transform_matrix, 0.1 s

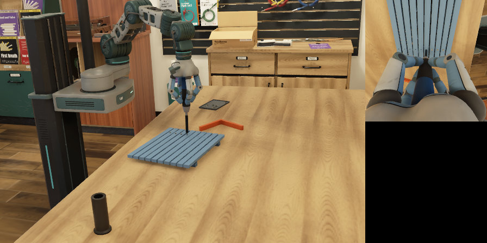R 498 -115 934, 0 -1 -100, -58 81 0, 24, tips 0 -22 155, 20 0 155, 0 21 155, -21 0 155. Base. Camera 994 -1666 1400, -30 90 -32, 95 30 -5
matrix: -0.812 -0.584 -0.003 0.498 -0.584 0.812 -0.008 -0.115 0.007 -0.005 -1.000 0.934; gripper: 0.024; thumb: 0.000 -0.022 0.155; index: 0.020 0.000 0.155; middle: 0.000 0.021 0.155; ring: -0.021 0.000 0.155
base: 0.000 0.000 0.000

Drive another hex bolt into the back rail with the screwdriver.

matrix: -0.812 -0.584 -0.002 0.498 -0.584 0.812 -0.007 -0.115 0.006 -0.005 -1.000 0.932; gripper: 0.010; thumb: -0.001 -0.003 0.146; index: -0.007 0.001 0.139; middle: -0.006 -0.011 0.134; ring: 0.014 0.001 0.131
